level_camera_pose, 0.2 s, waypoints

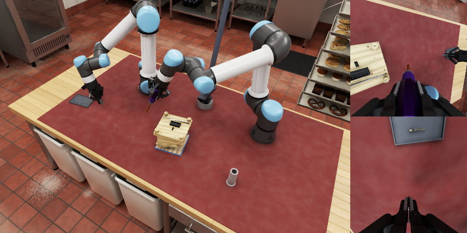R -463 1063 1233, 26 95 -15, 44 2 90, 2. L -90 843 1034, -34 92 20, -78 -40 48, 30. Camera 1143, 1 70 72, 100 -2 0
R384766558526595485544502590002 L477711509466592520422460548030

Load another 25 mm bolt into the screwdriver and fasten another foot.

R394766552536591479547502588000 L475714507458587525425451545020
